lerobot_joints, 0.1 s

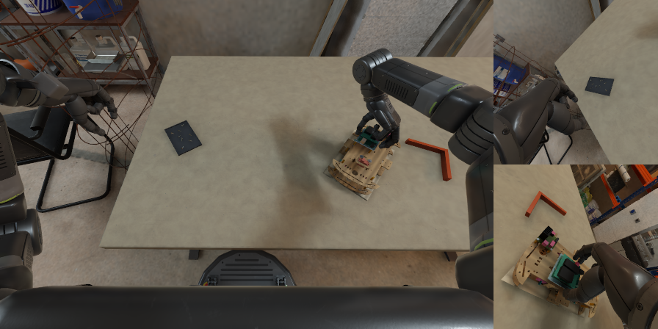R joints 85 38 -95 56 77 -115 145, 501 -406 98, -13 7 -99, -65 -76 3, 66, tips 15 7 124, 24 89 125, 7 87 125, -10 41 62, -21 40 57. L joints 35 45 6 126 57 -111 17, 413 330 257, 0 0 -100, -99 17 0, 23, tips 15 -21 124, 16 -74 126, 6 -44 74, -10 -40 66, -21 -39 60. Torso joints 274. Base. Head 0 55. Camera 91 0 589, 53 0 -85, 0 -100 0
{"right_j1.pos": 85.3, "right_j2.pos": 37.8, "right_j3.pos": -95.3, "right_j4.pos": 56.3, "right_j5.pos": 76.6, "right_j6.pos": -115.1, "right_j7.pos": 145.4, "right_grip.pos": 69, "right_thumb_x.pos": 15.3, "right_thumb_y.pos": 6.8, "right_thumb_z.pos": 124.3, "right_index_x.pos": 23.9, "right_index_y.pos": 88.6, "right_index_z.pos": 125.2, "right_middle_x.pos": 6.5, "right_middle_y.pos": 86.9, "right_middle_z.pos": 124.8, "right_ring_x.pos": -10.1, "right_ring_y.pos": 41.3, "right_ring_z.pos": 61.9, "right_little_x.pos": -21.4, "right_little_y.pos": 40.4, "right_little_z.pos": 57.1, "left_j1.pos": 34.5, "left_j2.pos": 45.1, "left_j3.pos": 6.3, "left_j4.pos": 126.0, "left_j5.pos": 56.9, "left_j6.pos": -111.2, "left_j7.pos": 17.1, "left_grip.pos": 24, "left_thumb_x.pos": 15.0, "left_thumb_y.pos": -20.7, "left_thumb_z.pos": 124.2, "left_index_x.pos": 15.5, "left_index_y.pos": -73.6, "left_index_z.pos": 125.9, "left_middle_x.pos": 6.4, "left_middle_y.pos": -43.8, "left_middle_z.pos": 73.8, "left_ring_x.pos": -9.6, "left_ring_y.pos": -40.4, "left_ring_z.pos": 65.9, "left_little_x.pos": -21.3, "left_little_y.pos": -39.4, "left_little_z.pos": 59.9, "t1.pos": 273.7, "forward.pos": 0.0, "left.pos": 0.0, "turn_left.pos": 0.0, "pan.pos": 0.1, "tilt.pos": 54.9}

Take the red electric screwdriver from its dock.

{"right_j1.pos": 85.3, "right_j2.pos": 37.8, "right_j3.pos": -95.3, "right_j4.pos": 56.3, "right_j5.pos": 76.6, "right_j6.pos": -115.1, "right_j7.pos": 145.4, "right_grip.pos": 69, "right_thumb_x.pos": 15.4, "right_thumb_y.pos": 7.2, "right_thumb_z.pos": 124.3, "right_index_x.pos": 23.9, "right_index_y.pos": 87.5, "right_index_z.pos": 125.0, "right_middle_x.pos": 6.5, "right_middle_y.pos": 87.3, "right_middle_z.pos": 124.8, "right_ring_x.pos": -10.2, "right_ring_y.pos": 40.7, "right_ring_z.pos": 65.3, "right_little_x.pos": -21.4, "right_little_y.pos": 38.8, "right_little_z.pos": 59.4, "left_j1.pos": 34.5, "left_j2.pos": 45.1, "left_j3.pos": 6.3, "left_j4.pos": 126.0, "left_j5.pos": 56.8, "left_j6.pos": -111.2, "left_j7.pos": 17.1, "left_grip.pos": 24, "left_thumb_x.pos": 15.0, "left_thumb_y.pos": -20.8, "left_thumb_z.pos": 124.2, "left_index_x.pos": 15.5, "left_index_y.pos": -73.5, "left_index_z.pos": 125.9, "left_middle_x.pos": 6.3, "left_middle_y.pos": -44.0, "left_middle_z.pos": 73.6, "left_ring_x.pos": -9.6, "left_ring_y.pos": -40.2, "left_ring_z.pos": 65.5, "left_little_x.pos": -21.2, "left_little_y.pos": -39.3, "left_little_z.pos": 59.8, "t1.pos": 273.6, "forward.pos": 0.0, "left.pos": 0.0, "turn_left.pos": 0.0, "pan.pos": 0.0, "tilt.pos": 54.9}
